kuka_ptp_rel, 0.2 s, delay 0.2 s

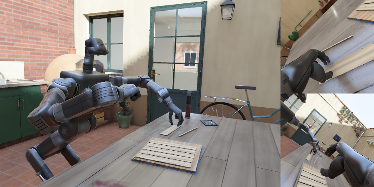R joints 74 52 -36 72 143 -88 -65, 517 -254 1030, 0 71 -71, 0 71 71, 51, tips 15 14 124, 24 80 125, 6 79 125, -10 40 66, -22 39 59. L joints 105 72 -108 110 58 -50 52, 528 346 795, 0 0 -100, -100 0 0, 29, tips 15 -25 124, 24 -69 126, 6 -69 125, -10 -40 66, -22 -39 60. Torso joints 182. Base. Camera 952 -1019 1198, -45 88 -14, 89 46 3

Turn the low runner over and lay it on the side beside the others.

L: PTP_REL {A1 -1.05, A2 -2.35, A3 0.67, A4 1.39, A5 -2.40, A6 -1.82, A7 4.20}
L: GRIP(42.1)
L: SET_thumb({thumb_x 0.0, thumb_y -4.2, thumb_z 0.0})
L: SET_index({index_x -0.1, index_y 4.3, index_z -0.1})
L: SET_middle({middle_x 0.1, middle_y 4.3, middle_z -0.1})
